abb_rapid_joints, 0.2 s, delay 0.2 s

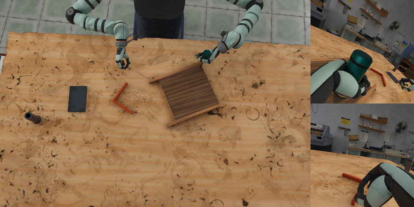R joints 71 66 -44 130 50 -96 144, 616 -153 104, 52 42 -74, 81 -50 29, 0, tips 15 33 90, 16 42 91, 5 37 58. L joints 41 80 -7 111 -68 45 -146, 561 207 176, -12 -95 -27, -99 9 12, 0, tips 13 -41 100, 19 -39 101, 4 -30 96. Torso joints 82. Base. Camera 1153 15 1466, -25 -1 -97, -5 100 1
T_ROB_R: MoveAbsJ [71.2,65.6,-43.9,129.8,49.6,-96.4,144.0], vmax, fine, tool0;
T_ROB_R: g_MoveTo 0.0;
T_ROB_R: Set_thumb [15.1,33.0,89.9];
T_ROB_R: Set_index [16.2,41.7,90.7];
T_ROB_R: Set_middle [5.4,36.9,57.9];
T_ROB_L: MoveAbsJ [40.8,79.9,-6.8,110.9,-68.1,45.2,-145.8], vmax, fine, tool0;
T_ROB_L: g_MoveTo 0.0;
T_ROB_L: Set_thumb [12.6,-41.4,100.1];
T_ROB_L: Set_index [18.8,-38.6,101.2];
T_ROB_L: Set_middle [4.0,-29.6,96.5];
Set_torso [82.3];
Set_base [0.0,0.0,0.0];

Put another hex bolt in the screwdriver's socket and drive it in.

T_ROB_R: MoveAbsJ [71.2,65.5,-44.0,129.8,49.5,-96.4,144.0], vmax, fine, tool0;
T_ROB_R: g_MoveTo 0.5;
T_ROB_R: Set_thumb [15.1,33.8,89.6];
T_ROB_R: Set_index [16.1,40.4,90.0];
T_ROB_R: Set_middle [5.3,37.0,58.3];
T_ROB_L: MoveAbsJ [36.4,78.7,-3.0,112.8,-67.1,43.7,-148.9], vmax, fine, tool0;
T_ROB_L: Set_thumb [21.9,-54.3,94.1];
T_ROB_L: Set_index [14.9,-25.8,93.4];
T_ROB_L: Set_middle [3.8,-26.8,94.9];
